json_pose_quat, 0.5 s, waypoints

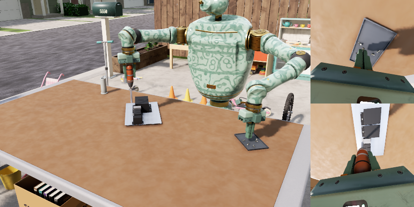R 577 -292 236, 0 1 -100, -71 70 0, 35. L 552 349 39, 10 -2 -99, -77 63 -9, 2. Base. Camera 1736 634 662, -77 -51 -37, -54 84 -3
{"right": {"position": [0.577, -0.292, 0.236], "rotation": [0.004, -0.386, 0.923, 0.003], "gripper": 0.035}, "left": {"position": [0.552, 0.349, 0.039], "rotation": [0.040, -0.431, 0.901, -0.033], "gripper": 0.002}, "base": [0.000, 0.000, 0.000]}

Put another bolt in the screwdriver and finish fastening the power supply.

{"right": {"position": [0.576, -0.292, 0.239], "rotation": [0.006, -0.384, 0.923, 0.002], "gripper": 0.000}, "left": {"position": [0.554, 0.291, 0.049], "rotation": [0.164, -0.079, 0.982, -0.058], "gripper": 0.000}, "base": [0.000, 0.000, -0.001]}
